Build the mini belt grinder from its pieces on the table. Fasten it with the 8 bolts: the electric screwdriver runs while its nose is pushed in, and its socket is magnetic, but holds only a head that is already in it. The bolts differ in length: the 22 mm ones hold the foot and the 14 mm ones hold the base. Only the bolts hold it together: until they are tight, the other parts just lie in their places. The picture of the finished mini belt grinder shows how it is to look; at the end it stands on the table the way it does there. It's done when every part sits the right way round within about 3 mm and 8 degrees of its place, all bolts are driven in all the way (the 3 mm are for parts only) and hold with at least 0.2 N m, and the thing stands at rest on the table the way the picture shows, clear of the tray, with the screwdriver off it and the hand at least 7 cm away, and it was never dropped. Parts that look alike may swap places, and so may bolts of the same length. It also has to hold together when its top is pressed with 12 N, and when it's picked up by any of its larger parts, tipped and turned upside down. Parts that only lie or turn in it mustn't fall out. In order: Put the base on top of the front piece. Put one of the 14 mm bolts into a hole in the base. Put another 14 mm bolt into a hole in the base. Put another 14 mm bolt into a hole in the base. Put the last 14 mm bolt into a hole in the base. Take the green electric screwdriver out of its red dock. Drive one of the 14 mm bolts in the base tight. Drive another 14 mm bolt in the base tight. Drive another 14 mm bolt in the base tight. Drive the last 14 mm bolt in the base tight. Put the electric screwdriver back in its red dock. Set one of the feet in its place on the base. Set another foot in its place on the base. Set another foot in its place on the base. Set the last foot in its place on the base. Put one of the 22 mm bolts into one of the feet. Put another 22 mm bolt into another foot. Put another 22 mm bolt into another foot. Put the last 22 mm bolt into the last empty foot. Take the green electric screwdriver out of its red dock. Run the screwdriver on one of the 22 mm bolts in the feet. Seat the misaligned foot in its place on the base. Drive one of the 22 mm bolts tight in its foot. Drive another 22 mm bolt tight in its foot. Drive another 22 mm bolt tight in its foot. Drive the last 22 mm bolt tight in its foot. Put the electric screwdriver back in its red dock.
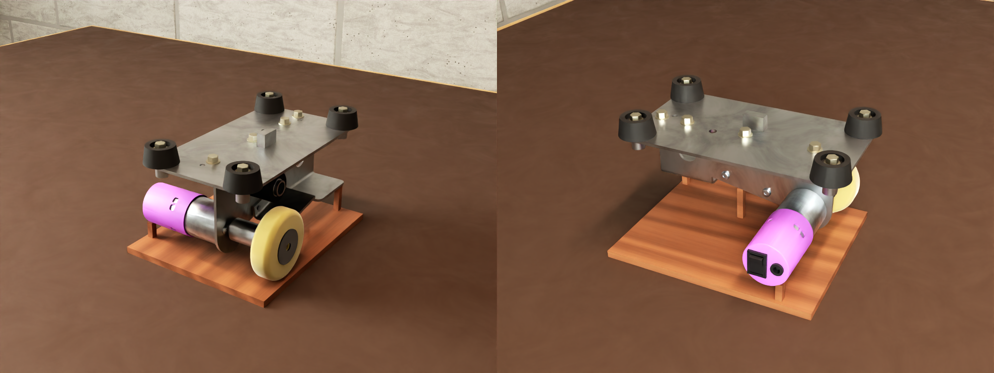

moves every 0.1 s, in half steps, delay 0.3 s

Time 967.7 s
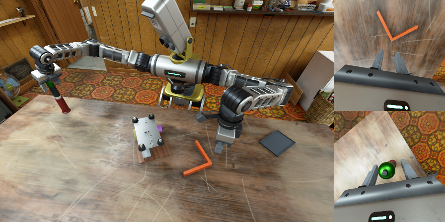C543 R346617420462590520548500588047e390585474 L548619332500600500532500595031e604587371

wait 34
R500498500
R500492500
R500480500
R500462500
R501448498
R501436498
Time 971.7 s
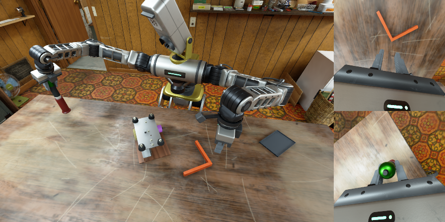C543 R345616420463590520548500588031e390585474 L548619332500600500532500595031e604587371

R500428500
R500426500
R503430500502498501500
R512438497502494501500
R527446490500486500500e516464499
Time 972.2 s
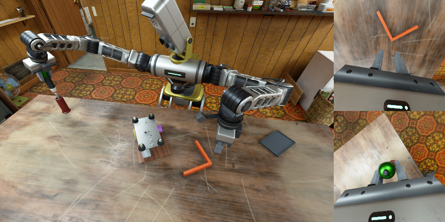C543 R345603420463590520548500588031e392579471 L548619332500600500532500595031e604587371

R549456481500474500500
R566468474500466500500e510478520
R576484467500460500500
R583492464500456500500
R592494463500452500500e502498514
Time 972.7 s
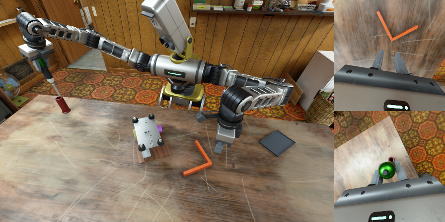C543 R351587418461590517538500592031e396570469 L548619332500600500532500595031e604586371

R594494462500452500500
R593494464500452500500
R589498463501452498500
R592500463500452497500e508488496
R595498461498452499500
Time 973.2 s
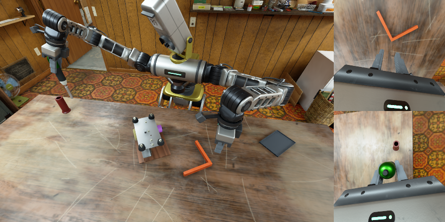C543 R374585409456590499498500600031e396569473 L548619332500600500532500595031e604586371

R598496460500450500500
R598496460500450500500
R594498462500452500500e513480482
R592496466498452499500
R596496464498452499500
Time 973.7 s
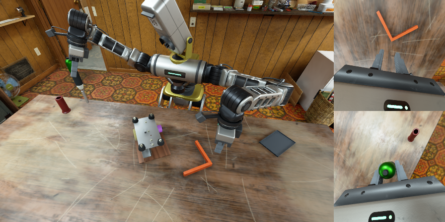C543 R401584397462590479451499587031e398565471 L548619332500600500532500595031e604587371

R602498463501450498500e518476471
R603498464501450498500
R602496465498450499500
R596496466498452499500e520482465
R594496467500452500500
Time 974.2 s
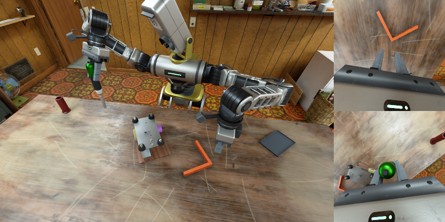C543 R424584389473590466421499561031e402560464 L548619332500600500532500595031e604587371

R595496465500452500500
R592498466498454499500e526486454
R577502472498464499500
R556504481498474499500
R531508488500484497500
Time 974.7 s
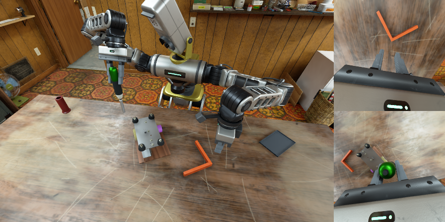C543 R450583380491590458402499520031e409555453 L548619332500600500532500595031e604587371

R512506494500492500500
R504502498500496500500
hold
hold
hold
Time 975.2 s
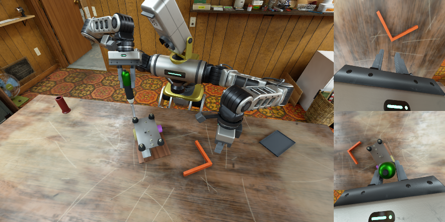C543 R463585375501590457400500498031e412554446 L548619332500600500532500595031e604587371

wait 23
R499500502
R498508506
R497514508502502501500
R498512506
R500506503
R500504500
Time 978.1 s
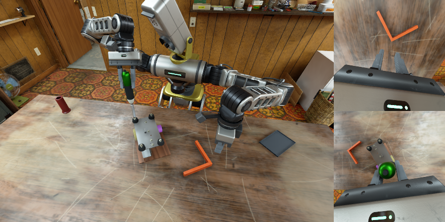C543 R463586375501590457400500497031e411554447 L548619332500600500532500595031e604587371

R500504500
R500504500
R499504502
R499506502
R502506501
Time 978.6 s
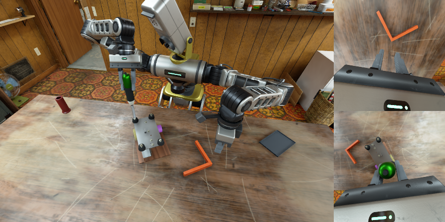C543 R463588376500591458400499498031e411555447 L548619332500600500532500595031e604587371

R502506501
hold
R500506500
R500508500
hold
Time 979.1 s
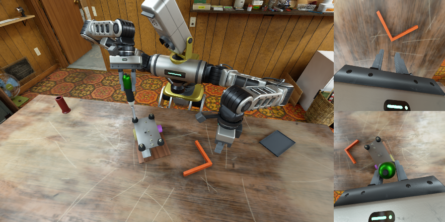C543 R463589376500590457400499498031e410555447 L548619332500600500532500595031e604587371

R502506501
R500508500
hold
hold
hold
